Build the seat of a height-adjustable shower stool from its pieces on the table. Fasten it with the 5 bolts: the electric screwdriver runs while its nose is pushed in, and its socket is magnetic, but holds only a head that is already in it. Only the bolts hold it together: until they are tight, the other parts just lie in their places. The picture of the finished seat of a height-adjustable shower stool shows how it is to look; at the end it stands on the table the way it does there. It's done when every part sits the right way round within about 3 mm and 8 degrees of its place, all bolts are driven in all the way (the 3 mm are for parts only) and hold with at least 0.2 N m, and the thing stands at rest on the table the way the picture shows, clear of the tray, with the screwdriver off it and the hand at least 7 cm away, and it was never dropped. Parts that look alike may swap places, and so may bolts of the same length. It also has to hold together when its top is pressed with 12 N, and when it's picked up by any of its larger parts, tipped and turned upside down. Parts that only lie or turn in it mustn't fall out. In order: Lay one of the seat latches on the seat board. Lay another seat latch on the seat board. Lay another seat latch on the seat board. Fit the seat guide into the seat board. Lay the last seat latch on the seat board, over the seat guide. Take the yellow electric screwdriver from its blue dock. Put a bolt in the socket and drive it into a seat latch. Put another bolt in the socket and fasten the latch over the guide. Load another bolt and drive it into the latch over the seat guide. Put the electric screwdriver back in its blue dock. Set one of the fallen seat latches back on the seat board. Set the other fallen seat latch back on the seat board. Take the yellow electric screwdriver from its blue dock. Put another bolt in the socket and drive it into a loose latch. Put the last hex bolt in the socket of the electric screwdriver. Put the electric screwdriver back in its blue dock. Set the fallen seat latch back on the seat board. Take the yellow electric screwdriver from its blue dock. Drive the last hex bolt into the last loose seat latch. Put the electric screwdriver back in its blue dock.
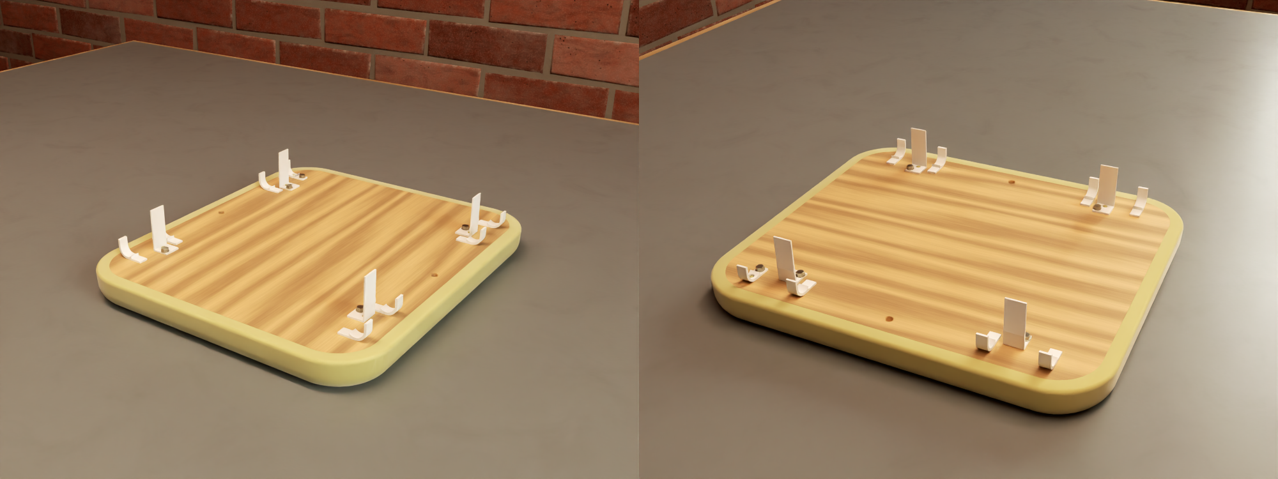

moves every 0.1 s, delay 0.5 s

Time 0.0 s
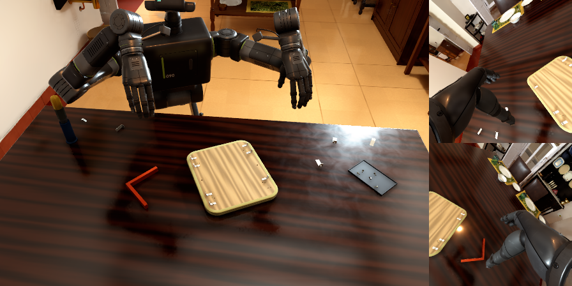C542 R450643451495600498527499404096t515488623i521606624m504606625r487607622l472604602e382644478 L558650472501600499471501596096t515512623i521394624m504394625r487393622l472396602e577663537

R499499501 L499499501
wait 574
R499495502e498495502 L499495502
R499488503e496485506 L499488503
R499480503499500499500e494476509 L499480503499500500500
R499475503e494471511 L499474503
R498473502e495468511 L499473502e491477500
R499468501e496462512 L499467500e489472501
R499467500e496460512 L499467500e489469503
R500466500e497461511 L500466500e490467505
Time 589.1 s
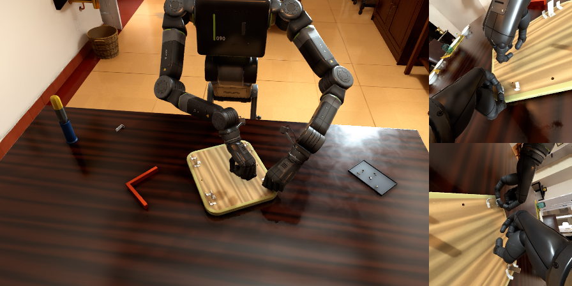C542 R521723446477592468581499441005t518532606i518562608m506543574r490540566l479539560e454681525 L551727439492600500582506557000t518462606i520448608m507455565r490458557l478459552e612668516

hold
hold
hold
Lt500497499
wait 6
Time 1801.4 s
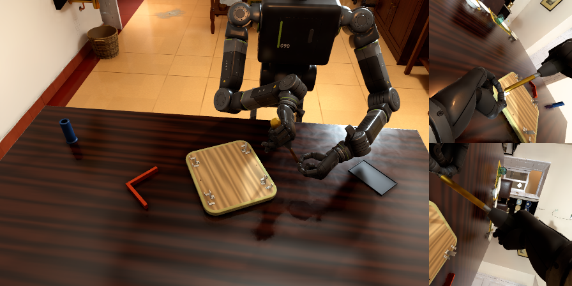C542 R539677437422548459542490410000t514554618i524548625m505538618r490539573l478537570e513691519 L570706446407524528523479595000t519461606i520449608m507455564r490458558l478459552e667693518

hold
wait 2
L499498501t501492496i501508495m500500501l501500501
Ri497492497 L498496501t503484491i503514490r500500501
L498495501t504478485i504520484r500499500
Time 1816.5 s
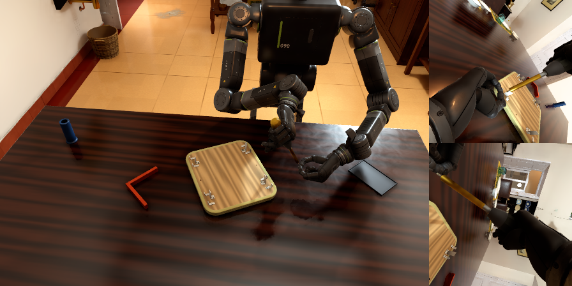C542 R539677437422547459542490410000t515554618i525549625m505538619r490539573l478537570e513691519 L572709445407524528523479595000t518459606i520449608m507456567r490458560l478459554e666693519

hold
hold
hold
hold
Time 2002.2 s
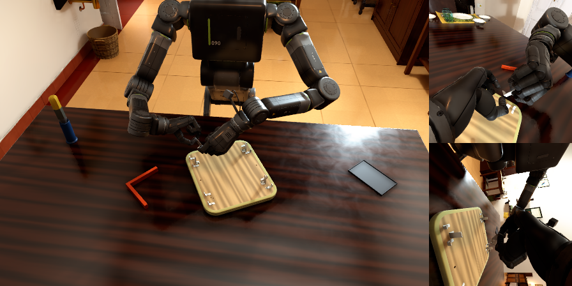C542 R485696466569568476555472578000t517539606i519551608m506545563r489543556l478542551e424682526 L490697462439571535544494589012t517473606i517433608m506457574r490460566l479461560e598673504

hold
hold
hold
hold
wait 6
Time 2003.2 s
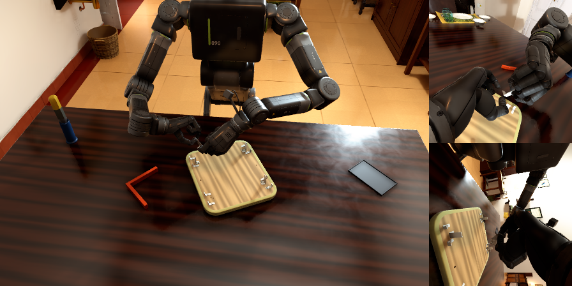C542 R485696466569568476555472578000t517539606i519551608m506545563r489543556l478542551e424682526 L490697462439571535544494589012t517473606i517433608m506457574r490460566l479461560e598673504

hold
hold
hold
hold
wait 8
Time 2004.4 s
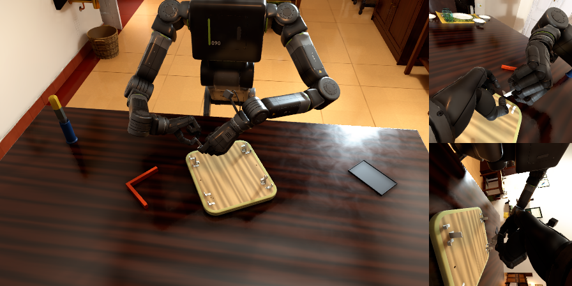C542 R485696466569568476555472578000t517539606i519551608m506545563r489543556l478542551e424682526 L490697462439571535544494589012t517473606i517433608m506457574r490460566l479461560e598673504

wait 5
Rt503513493
hold
hold
hold
hold
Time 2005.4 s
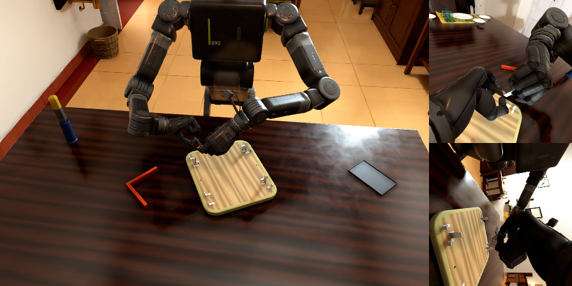C542 R485696466569568476555472578000t517539606i519551608m506545563r489543556l478542551e424682526 L490697462439571535544494589012t517473606i517433608m506457574r490460566l479461560e598673504

hold
hold
hold
hold
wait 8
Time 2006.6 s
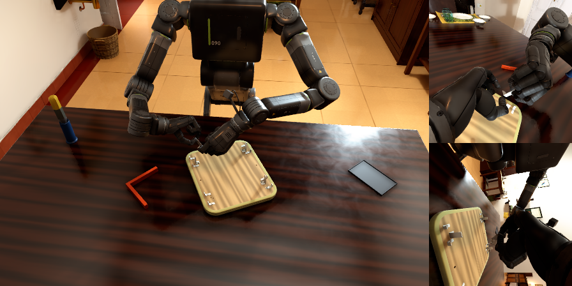C542 R485696466569568476555472578000t517539606i519551608m506545563r489543556l478542551e424682526 L490697462439571535544494589012t517473606i517433608m506457574r490460566l479461560e598673504

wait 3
B500502500
B500509500
B500520500
B500532501
B499542501
B499551501
B499557501
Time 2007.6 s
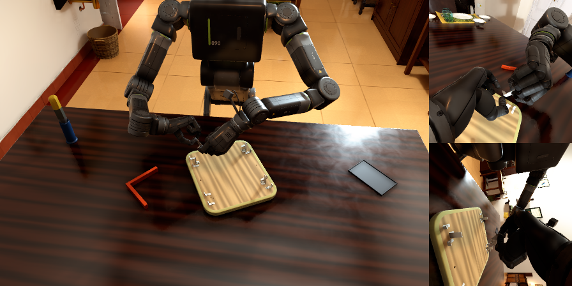C542 R485696466569568476555472578000t517539606i519551608m506545563r489543556l478542551e424682526 L490697462439571535544494589012t517473606i517433608m506457574r490460566l479461560e598673504

B500560501
B500562501
B500562501
B499558501
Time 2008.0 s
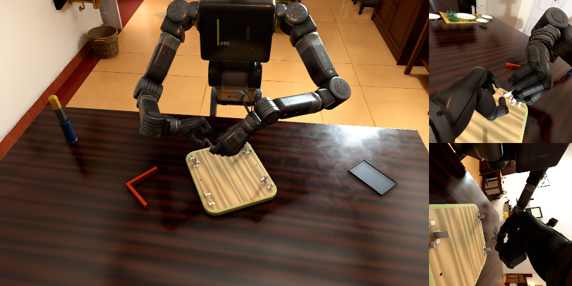C542 R497696464569568476555472578000t517539606i519551608m506545563r489543556l478542551e437682524 L502697461439571535544494589012t517473606i517433608m506457574r490460566l479461560e611672503

Rt504513493 B499551501
B499545500
B500536500
B500525500
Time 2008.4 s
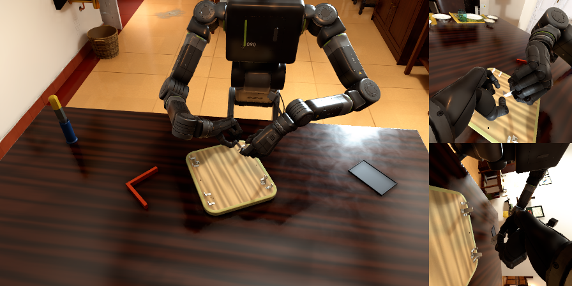C542 R523696462569568476555472579000t517539606i519551608m506545563r489543556l478542551e462682521 L528696458439571535544494590012t517473606i517433608m506457574r490460566l479461560e636673500

B500513501
hold
Ri503487490
Rt502513493
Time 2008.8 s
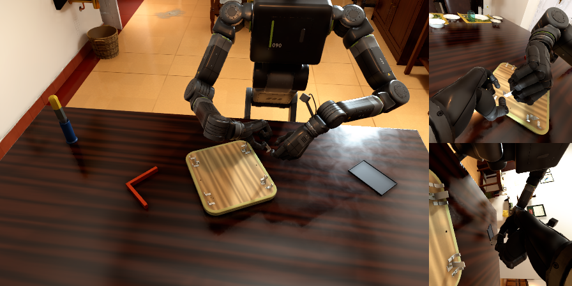C542 R547696460569568476555472579000t518539606i519551608m506545563r489543556l478542551e485682519 L552696456439571535544494590012t517473606i517433608m506457574r490460566l479461560e660673498

hold
hold
hold
Rt502512493
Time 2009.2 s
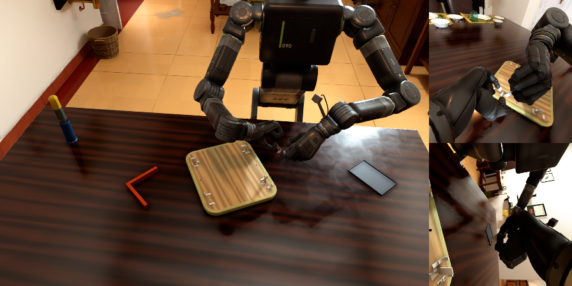C542 R554696459569568476555472579000t518540606i519551608m506545563r489543556l478542551e492682518 L559697455439571535544494590012t517473606i517433608m506457574r490460566l479461560e666673498

L500499501
hold
hold
hold
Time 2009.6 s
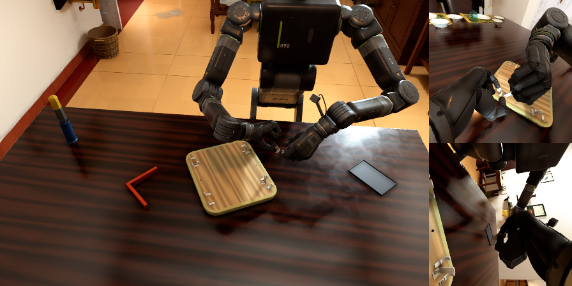C542 R553696459569568476555472579000t518540606i519550608m506545563r489543556l478542551e492682518 L558696455439571535544494590012t517473606i517433608m506457574r490460566l479461560e666673498

hold
hold
hold
hold
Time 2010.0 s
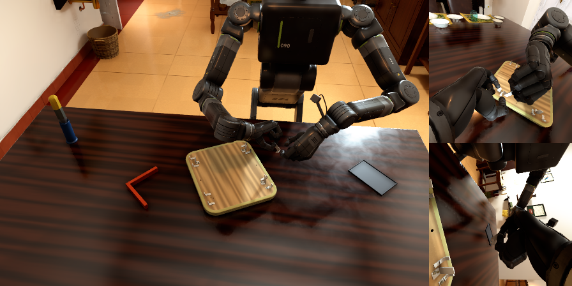C542 R553696459569568476555472579000t518540606i519550607m506545563r489543556l478542551e492682518 L559697455439571535544494590012t517473606i517433608m506457574r490460566l479461560e667673498

hold
hold
hold
hold
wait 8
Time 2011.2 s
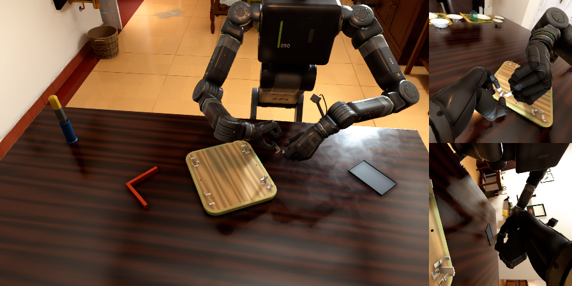C542 R553696459569568476555472579000t518540606i519550607m506545563r489543556l478542551e492682518 L559697455439571535544494590012t517473606i517433608m506457574r490460566l479461560e667673498

hold
hold
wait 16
Rt501512493
hold
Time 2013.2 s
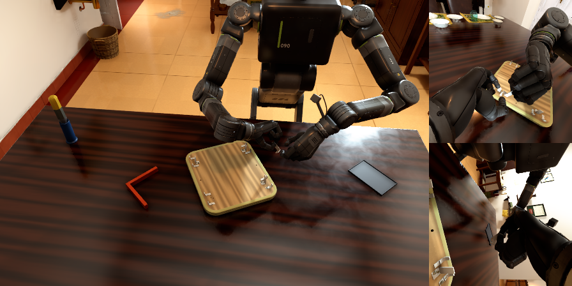C542 R553696459569568476555472579000t518540606i519550607m506545563r489543556l478542551e492682518 L559697455439571535544494590012t517473606i517433608m506457574r490460566l479461560e667673498

hold
hold
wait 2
R499499500502502502500
R497499499505504505500
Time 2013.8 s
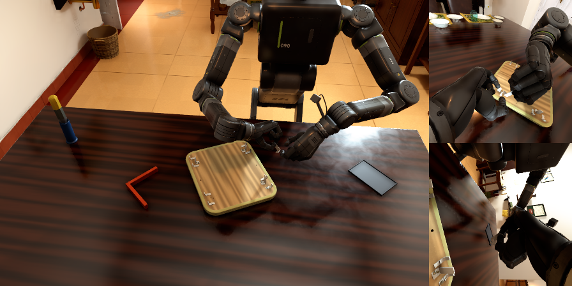C542 R553696459569568476555472579000t518540606i519550607m506545563r489543556l478542551e492682518 L559697455439571535544494590012t517473606i517433608m506457574r490460566l479461560e667673498

R495499498508507509500
R494500497510509511500
R494500496511510512500
R494500495511509512500
R493500495511509512500
R493500495511510512500
R493500495510511512500i503488491
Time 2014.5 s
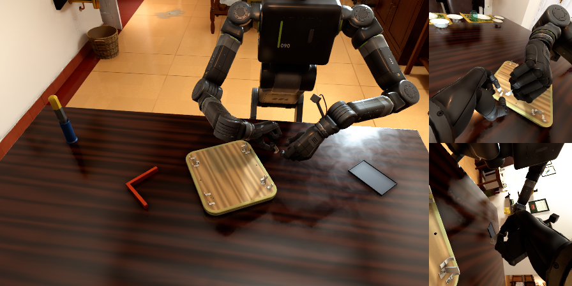C542 R552697458563574477561471574000t518540606i519550607m506545563r489543556l478542551e491681518 L559697455439571535544494590012t517473606i517433608m506457574r490460566l479461560e667673498

R493500495510511512500
R493501496510511512500
R493501496510512511500
R493501495509513511500
